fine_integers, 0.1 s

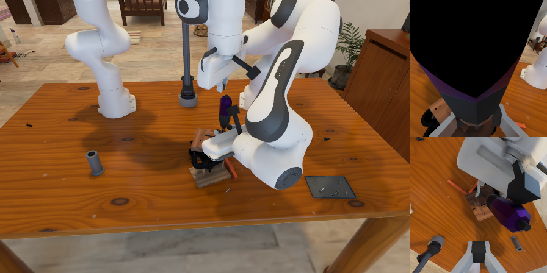R 482 101 340, 0 0 -100, 79 -62 0, 0. L 521 112 208, -90 -39 -18, -41 91 9, 34. Camera 1118 3 669, -78 6 -63, 7 100 1
48189,10052,34026,-28210,-13774,43,0,52061,11211,20752,4297,-17088,2294,3374

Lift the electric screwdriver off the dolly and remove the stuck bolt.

48184,10060,34033,-28211,-13774,38,0,52061,11207,20763,4301,-17098,2292,2774
